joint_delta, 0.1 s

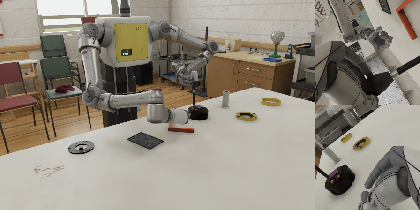R joints 36 20 -25 79 96 -80 8, 567 4 95, -73 53 -43, 62 78 -10, 0, tips 18 39 123, 19 62 124, 7 47 80, -11 43 72. L joints 21 70 -79 138 -64 -54 22, 453 193 208, 98 17 -12, -17 98 2, 27, tips 15 -28 134, 25 -71 135, 7 -71 135, -11 -71 131. Torso joints 733. Base. Camera 1480 -739 583, -78 52 -35, 56 83 -2

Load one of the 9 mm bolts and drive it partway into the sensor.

R500500500500500500500501t500500500i500499500m500500500r500500499 L499499500499498500500485t496469489i498517494m500507498r500504499 B500500500
